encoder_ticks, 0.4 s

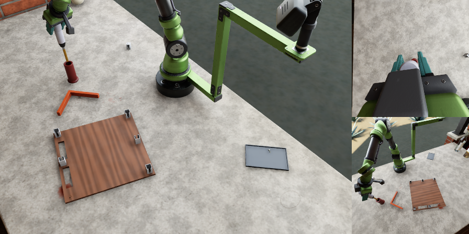R joints 29 10 -3 100 -49 59 49, 343 -324 257, 10 -56 -82, -98 -17 0, 39. Camera 659 857 970, -41 -54 -74, -79 61 0
2379,2159,2010,3190,1496,2718,2606,39

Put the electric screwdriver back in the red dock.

2378,2162,2009,3197,1496,2708,2615,29
